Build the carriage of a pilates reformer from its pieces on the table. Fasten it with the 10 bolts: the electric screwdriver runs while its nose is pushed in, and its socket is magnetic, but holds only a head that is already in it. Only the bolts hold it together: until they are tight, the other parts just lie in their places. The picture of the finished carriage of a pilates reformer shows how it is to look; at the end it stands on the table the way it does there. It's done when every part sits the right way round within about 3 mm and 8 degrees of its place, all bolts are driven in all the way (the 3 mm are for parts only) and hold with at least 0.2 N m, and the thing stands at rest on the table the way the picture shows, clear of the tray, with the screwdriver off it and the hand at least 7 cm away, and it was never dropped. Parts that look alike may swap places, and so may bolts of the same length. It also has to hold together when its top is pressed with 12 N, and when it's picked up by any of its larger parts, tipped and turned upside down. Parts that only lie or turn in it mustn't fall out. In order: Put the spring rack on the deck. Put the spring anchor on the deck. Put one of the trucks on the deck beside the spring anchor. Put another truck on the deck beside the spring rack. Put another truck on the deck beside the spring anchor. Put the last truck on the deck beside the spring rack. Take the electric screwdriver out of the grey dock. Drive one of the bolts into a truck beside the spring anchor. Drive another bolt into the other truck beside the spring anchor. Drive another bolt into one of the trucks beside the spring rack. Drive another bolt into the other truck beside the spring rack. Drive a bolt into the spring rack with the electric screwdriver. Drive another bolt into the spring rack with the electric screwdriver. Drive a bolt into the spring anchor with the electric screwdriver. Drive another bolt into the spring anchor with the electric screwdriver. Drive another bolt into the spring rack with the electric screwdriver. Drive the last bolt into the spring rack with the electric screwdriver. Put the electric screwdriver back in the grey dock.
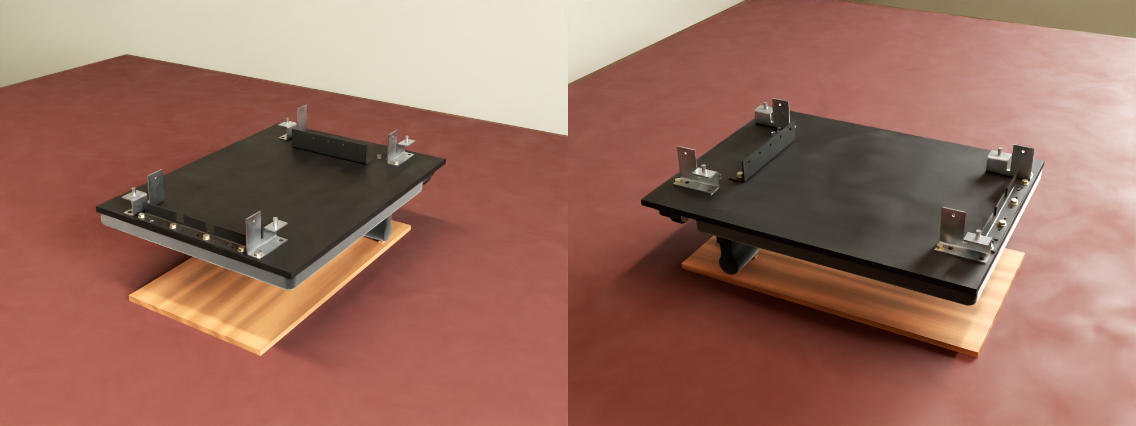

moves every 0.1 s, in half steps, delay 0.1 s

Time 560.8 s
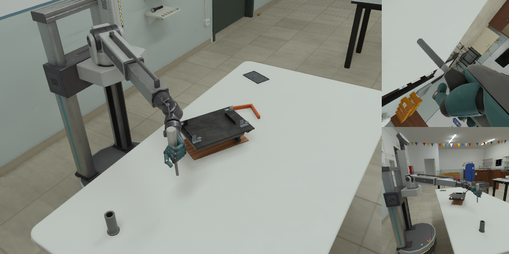C534 R467711511445517418581535453000t536565602i519532574m505529574r492525570l480527569e460686585

B527564500
Rm501501497 B525561501
B523557501
B522553500
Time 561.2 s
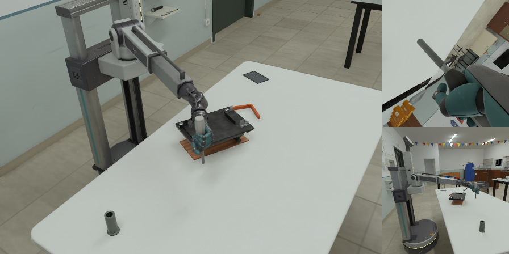C534 R492711528445517418581535453000t536565602i519532574m505529574r492525570l480527569e485686602

B520548500
Ri501499478 B518542500
Rm500500497 B515536500
B512529500
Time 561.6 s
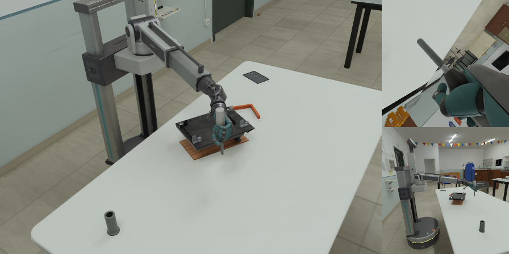C534 R511710540445517418581535453000t536565602i519532574m506529574r492525570l480527569e504686614

B509522500
B506515500
B503508500
hold
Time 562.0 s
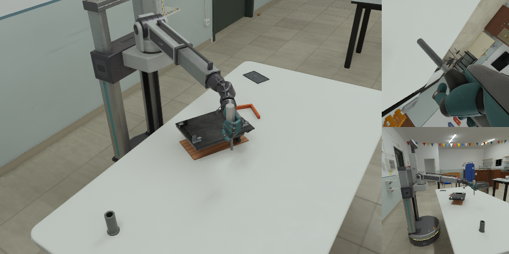C534 R520710546445517418581535453000t536565602i519532574m506529574r492525570l480527569e513686620

hold
Ri500499478
hold
hold
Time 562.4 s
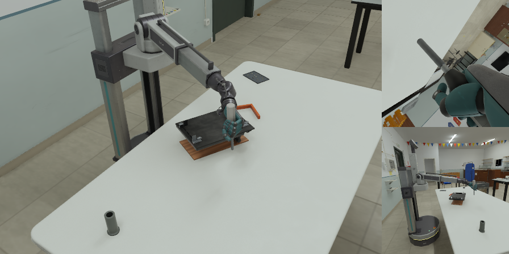C534 R520711546445517418581535453000t536565602i519532574m506529574r492525570l480527569e513686621

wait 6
Rt498506496
hold
hold
hold
Rt498506497
hold
hold
hold
hold
hold
Rm499499497
hold
hold
Rm500500497
hold
hold
hold
hold
hold
Rt498507496l502500482
Rm501501497r500503482
hold
hold
hold
hold
hold
Rm500500497
hold
hold
Rr499503482
hold
hold
R498494501502502496500t498506496
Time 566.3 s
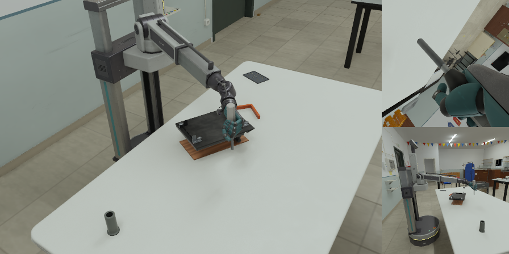C534 R520711546445517418581535453000t536565602i519532574m506529574r492525570l480527569e513686621

R496490505504502491500
R489486509504504484500
R484482512505506476500m499500497
R480476514507508468500
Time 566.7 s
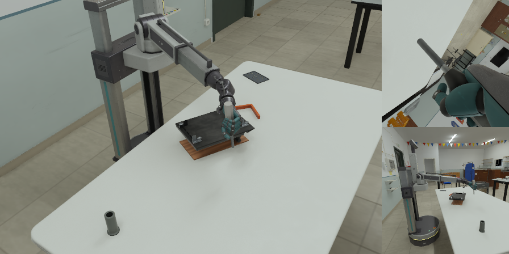C534 R519709547445523420583529452000t536566602i519532574m506529574r492525570l480527569e512684621

R479474516508510465500
R478474517510510464500
R479476519509510463500m500500497
R481478520509510463500
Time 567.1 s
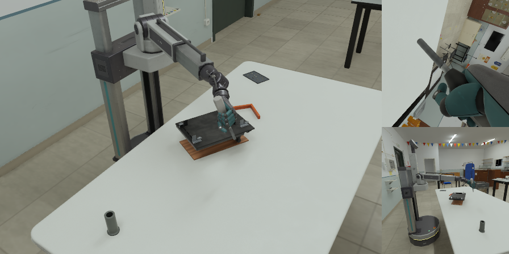C534 R514704551448540425584511447000t536566602i519532574m505529574r492525570l480527569e505677624

R481482520510510464500
R484484521510510464500
R487486521507510464500m501500497l503500482
R488486523507510464500
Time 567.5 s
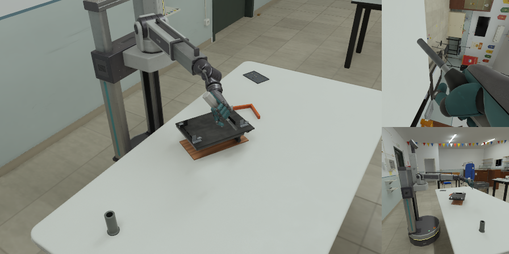C534 R511702556456558431580491441000t536566602i519532574m505529574r492525570l480527569e498672627

R491488524510510464500
R493490525510510464500
R494490526509510463500l502500482
R497490527509510463500
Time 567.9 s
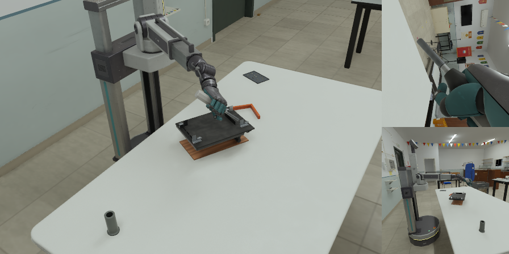C534 R509700561468571437571474435000t536566602i519532574m506529574r492525570l480527569e493669631

R502490527508510465500
R503492526508510465500m500500497
R504492528510510464500
R507492528510510464500t498506497
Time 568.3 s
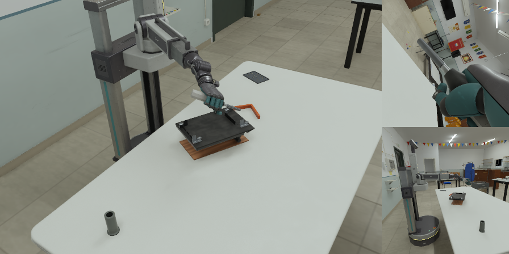C534 R510699567485581443557460428000t536566602i519532574m506529574r492525570l480527569e489668636

R510492529508510465500
R514494529508510465500i500499478
R517494529510510464500
R520492530510508464500
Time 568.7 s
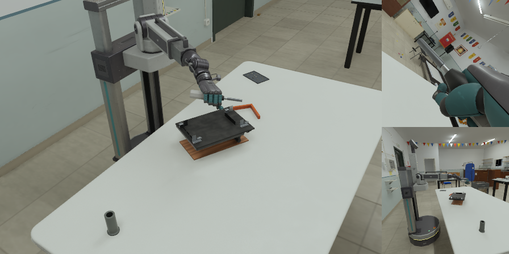C534 R513698573503585448539451422000t536565602i519531574m506529574r492525570l480527569e486668642

R522490531507508464500
R522490531508510465500
R525490532508510465500
R530488531508510465500
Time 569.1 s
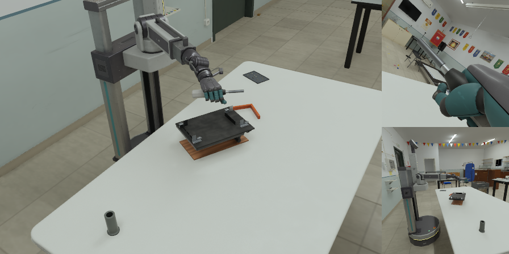C534 R518696580523585452520447417000t536565602i519531574m506529574r492525570l480527569e486668648

R531486533510510464500
R532484532510510464500
R534482531508510465500
R538482529508508465500r500503482
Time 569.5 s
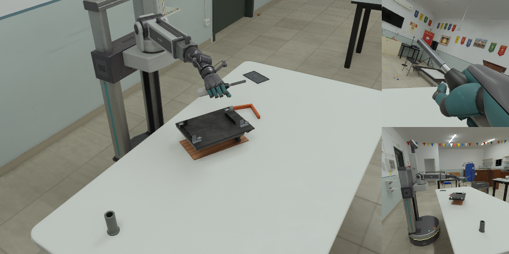C534 R525693587541578454499450414000t536565602i519531574m506529574r492525570l480527569e488668654

R540480530508508465500
R540478530508510465500t498506496m499500497
R541476532508510465500
R539476528507508468500
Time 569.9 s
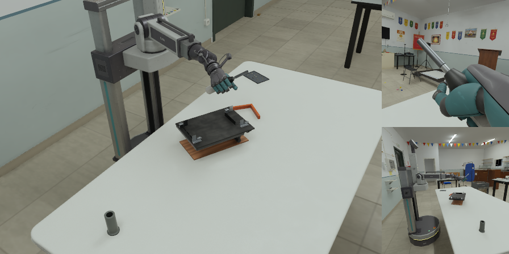C534 R534689594557568454480457412000t536565602i519531574m505529574r492525570l480527569e493668661

R536478523507508473500m500500497
R528484516506506478500
R518488511504504486500
R511492507503500494500
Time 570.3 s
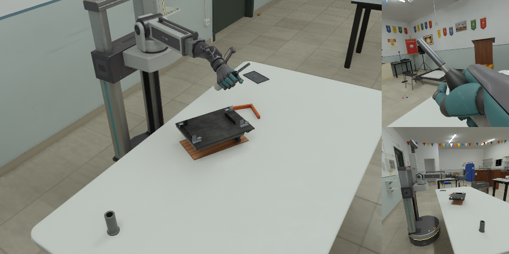C534 R541684598567557453468465412000t536565602i519531574m505529574r492525570l480527569e498667665

R505496501502500499500
Rm501500497
R500500500
hold
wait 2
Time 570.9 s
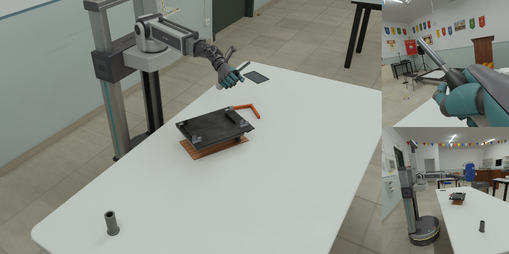C534 R542684599568556453467466412000t536565602i519531574m505529574r492525570l480527569e499667666

hold
Ri501499478
hold
hold
hold
Rm500500497
hold
hold
hold
hold
Ri500499478
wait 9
Rm499500497
hold
hold
Rr499503483l503501483
hold
Rm501500497
hold
hold
hold
Ri501499478
Rl502500483
Rt499506497
hold
hold
hold
Rt498506496
Rr500503482
hold
Ri500499478
hold
hold
hold
hold
hold
hold
hold
hold
Rm500499498
hold
Rl503501482
Ri500499479
Rt497506496
Rm500500497r500503483
hold
Rt498506497
hold
Rl502500483
Rm500501497
hold
hold
hold
hold
hold
hold
hold
hold
Ri501499479
hold
Rr499503483
hold
hold
Rm500500498
hold
hold
hold
hold
hold
hold
Rl503501482
Rt499506496r500503483
hold
hold
hold
Rm500499497
hold
Ri500500479
hold
Rm500500497l502500482
Rt498506496
hold
hold
hold
hold
Rt498506497
hold
Rm500501498
hold
hold
Ri500500480
hold
hold
Rt497506497
Rm501500497
hold
hold
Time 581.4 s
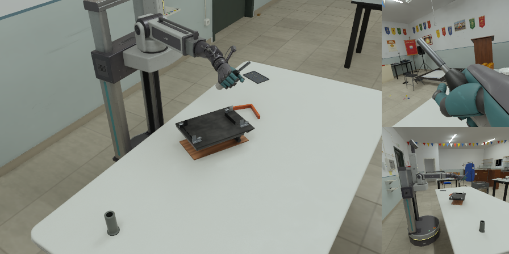C534 R542684599568556453467466412000t536565602i519531574m505529574r492526570l480527569e499667666

hold
Ri501499480m500500497
Rt498506496
hold
hold
hold
Rt498506496
hold
hold
hold
hold
hold
hold
Rm499499497l503501482
hold
hold
Rt499506497
hold
hold
Rm501500497
hold
Rl502500483
hold
Rm500500498
Rt498507496
hold
hold
hold
hold
Rm500501497
hold
hold
hold
Rt497507495
hold
hold
hold
Rm500500498
hold
Rl503501482
Ri500500481
Rt498506497
hold
Rm500499497
Rl502500482
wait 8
Ri501500481
Rm500500498
hold
hold
hold
hold
R507506505503498505500
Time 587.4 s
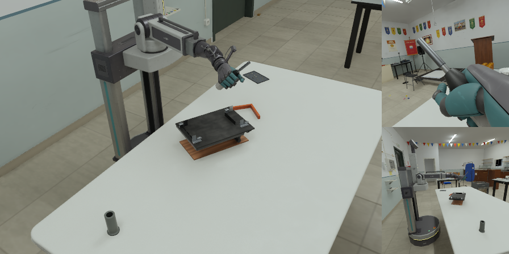C534 R542684599568556453467466412000t536565602i519531573m505529574r492526570l480527569e499667666

R517516513506498506500
R531528526510496510500l503501482
R543538538514494513500t499506496
R551548549519490517500
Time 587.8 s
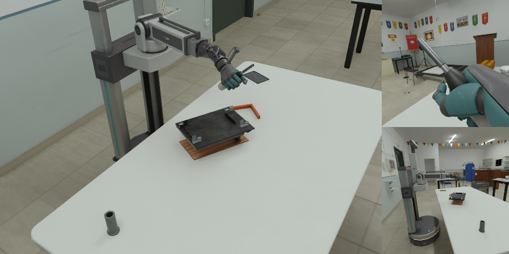C534 R546688603567561458471469410000t536565602i519531573m505529574r492526570l480527569e502668668

R555556556520490519500
R556560560521490520500
R554558566521488520500
R550556570521488520500
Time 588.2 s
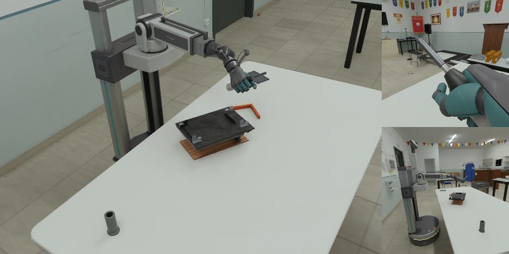C534 R558701615561574471480478404000t537565602i519531573m505529574r492526570l480527569e511671673

R546554572523488519500
R543552574524488521500m501501497r499503482
R541552575522488522500l502500482
R537550580521488520500
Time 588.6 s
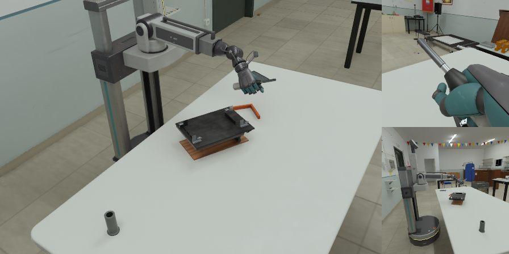C534 R567713632551585487491491401000t537565602i519531573m506529574r492525570l480527569e520673680

R534550582523490519500
R531548586523490519500t498506497
R529546587521488520500m500500497
R526544589521488520500
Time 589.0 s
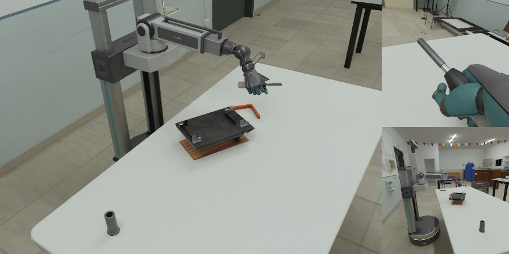C534 R574725651540592504498505400000t537565602i519531573m506529574r491525570l480527569e529676689

R523542591523490519500t497506496
R519540593523490519500
R516536595520488519500m499500498
R511534595520488519500
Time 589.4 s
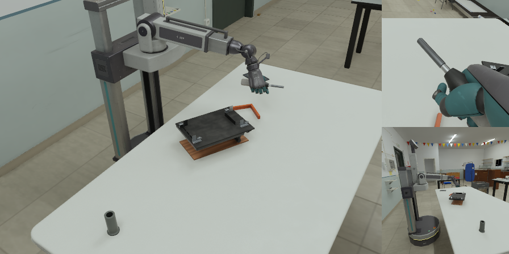C534 R579735671527594520505519402000t536565602i519531573m506529574r491525570l480527569e537680698

R509534596521490520500
R508534597521490520500r500503483
R506530598522490518500m500499497
R503526597522490518500
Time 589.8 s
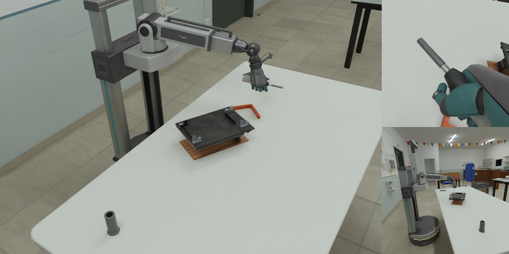C534 R580742693512593534508533406000t536566601i519531573m505529574r492525570l480527569e544683709

R500522597520490519500
R497520599520490519500i500499481
R493520599520490519500
R491518600521490520500m501500498
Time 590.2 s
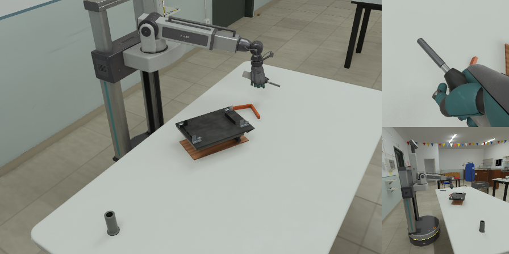C534 R580748716498588547510547412000t536566601i519531573m505529574r492526570l480527569e550686720

R488516599521490520500l503501482
R487512598522490518500
R484510597521490516500
R482508596520490519500t498506497
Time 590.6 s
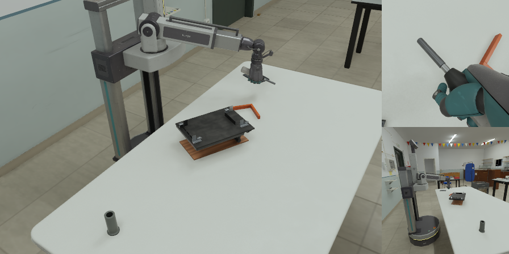C534 R576751738483579559509561421000t536566601i519531573m506529574r492526570l480527569e554689731

R478508598520490519500
R475506597520490519500
R473504597520490519500
R473502597520490519500
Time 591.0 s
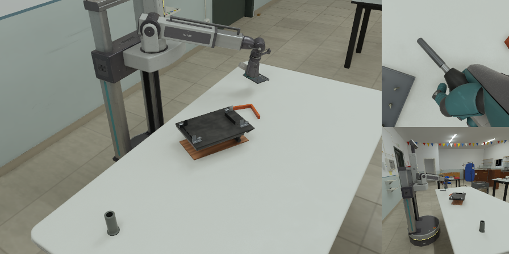C534 R571753760469567567506572431000t536565602i519531573m506529574r492526570l480527569e557693744

R473502597520490519500
R475500588519490517500m500500497
R478496573515492514500
R483496554510496510500
